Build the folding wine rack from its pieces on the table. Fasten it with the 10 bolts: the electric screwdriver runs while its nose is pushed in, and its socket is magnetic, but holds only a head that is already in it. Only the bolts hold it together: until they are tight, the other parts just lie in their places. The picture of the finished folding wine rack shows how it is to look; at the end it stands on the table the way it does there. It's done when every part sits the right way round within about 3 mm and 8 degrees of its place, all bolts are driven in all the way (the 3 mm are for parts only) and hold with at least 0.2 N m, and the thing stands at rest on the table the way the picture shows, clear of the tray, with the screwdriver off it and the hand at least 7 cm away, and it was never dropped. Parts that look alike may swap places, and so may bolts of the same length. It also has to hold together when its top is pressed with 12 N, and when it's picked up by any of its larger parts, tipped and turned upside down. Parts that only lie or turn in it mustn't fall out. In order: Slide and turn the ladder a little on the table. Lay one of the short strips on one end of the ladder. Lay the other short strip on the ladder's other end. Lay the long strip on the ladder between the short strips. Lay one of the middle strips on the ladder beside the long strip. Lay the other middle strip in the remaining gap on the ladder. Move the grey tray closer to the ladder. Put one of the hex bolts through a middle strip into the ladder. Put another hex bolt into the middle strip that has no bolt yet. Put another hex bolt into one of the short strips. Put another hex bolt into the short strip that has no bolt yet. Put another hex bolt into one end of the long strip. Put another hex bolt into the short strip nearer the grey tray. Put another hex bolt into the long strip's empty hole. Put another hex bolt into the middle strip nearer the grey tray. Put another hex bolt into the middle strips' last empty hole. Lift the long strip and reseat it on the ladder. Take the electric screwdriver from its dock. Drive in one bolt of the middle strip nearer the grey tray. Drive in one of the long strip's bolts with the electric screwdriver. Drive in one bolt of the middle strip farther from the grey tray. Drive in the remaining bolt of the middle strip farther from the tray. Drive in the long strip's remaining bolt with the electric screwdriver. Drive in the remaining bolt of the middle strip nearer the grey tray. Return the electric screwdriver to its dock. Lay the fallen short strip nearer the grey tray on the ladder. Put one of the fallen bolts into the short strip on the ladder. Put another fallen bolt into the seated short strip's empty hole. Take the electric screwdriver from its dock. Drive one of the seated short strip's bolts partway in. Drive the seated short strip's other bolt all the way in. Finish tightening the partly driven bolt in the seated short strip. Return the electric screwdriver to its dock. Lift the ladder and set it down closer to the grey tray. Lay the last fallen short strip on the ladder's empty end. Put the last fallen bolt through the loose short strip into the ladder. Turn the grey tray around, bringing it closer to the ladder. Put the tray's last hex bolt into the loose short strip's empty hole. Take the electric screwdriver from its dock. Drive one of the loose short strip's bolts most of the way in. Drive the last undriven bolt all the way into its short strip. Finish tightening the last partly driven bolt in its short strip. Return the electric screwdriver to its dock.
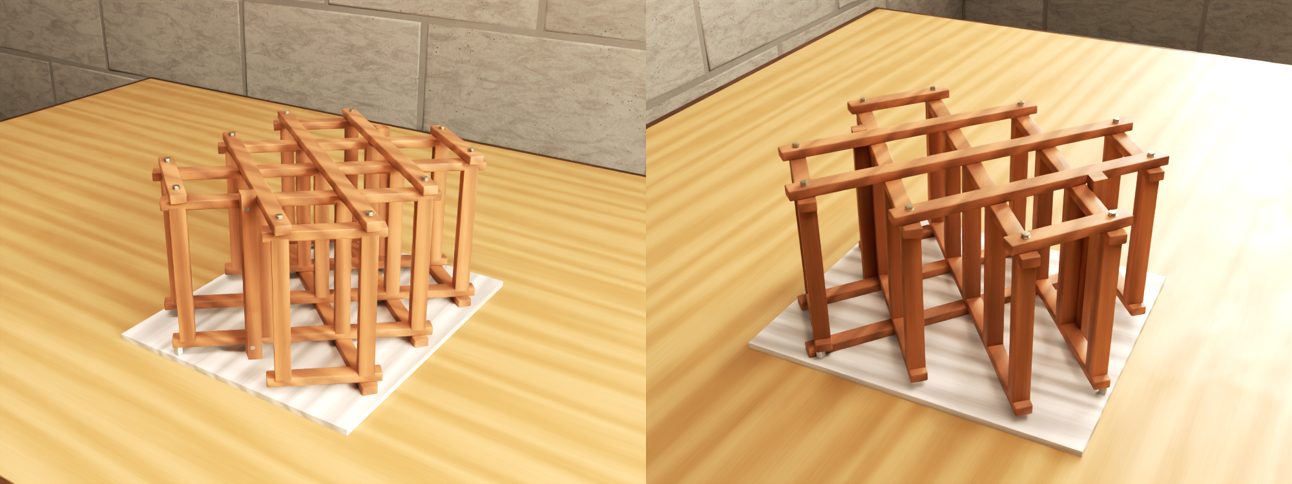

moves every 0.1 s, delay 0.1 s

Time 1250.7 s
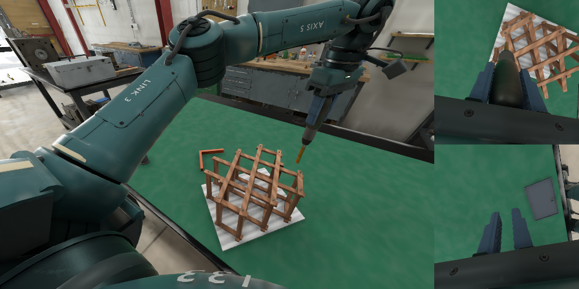C538 R624578254499600498431498428016e622534179 L563551340498600502410499456034e490511324 E534538

hold
hold
hold
hold
hold
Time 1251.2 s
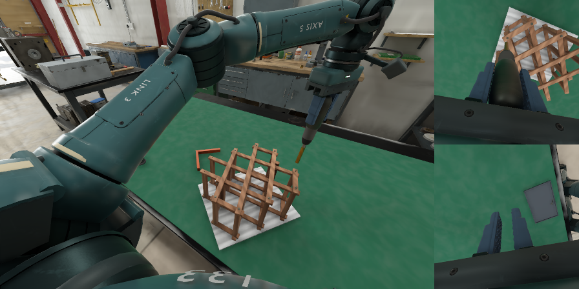C538 R624578254499600498431498428016e622534179 L563551341499600501410500456034e491510324 E534538

hold
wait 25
R499500500500499500484
R498500502501497501500 L500500500
R495501506502493502500 L500501500
R491502511503487503500 L500503500
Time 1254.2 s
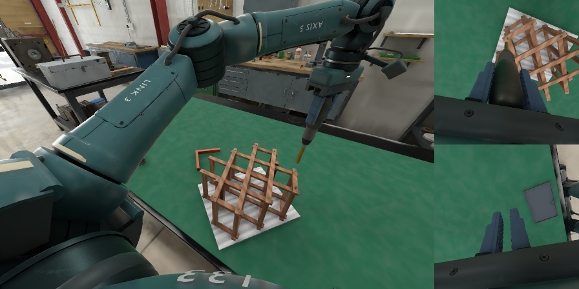C538 R624578254498600498432498426007e622534179 L563551341499600501410499456034e491511325 E534538

R486503516505481504500 L499503500
R482503519506477505500 L499503500
R480504521507475505500 L500502500
R480504522509473505500 L500501500
R480504522509473504500
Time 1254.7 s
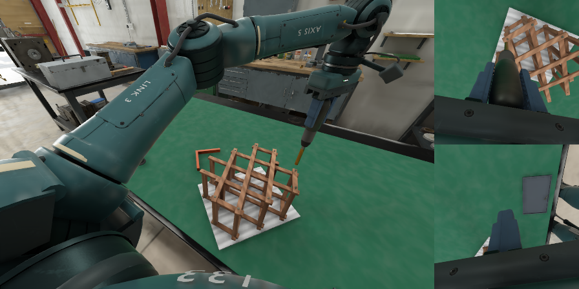C538 R616579263490599506462501408000e623535183 L563553341499600501410499456034e490511325 E534538

R480503521510474504500
R480503522511475503500
R481503522511475502500
R479504522512474502500e501501512
R480503521513475502500
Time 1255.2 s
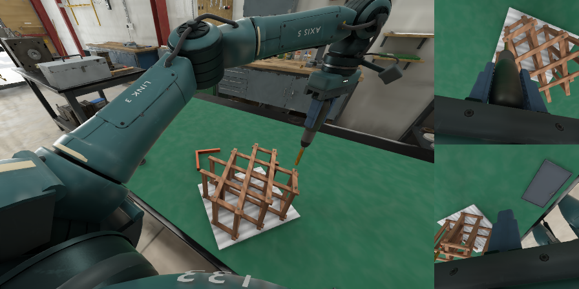C538 R605581274479596516509518402000e624537189 L563553341499600501410499456034e490511325 E534538

R480502521513475501500
R481502521514476500500
R480504522515476500500
R480503522515476500500
R480503521515477499500
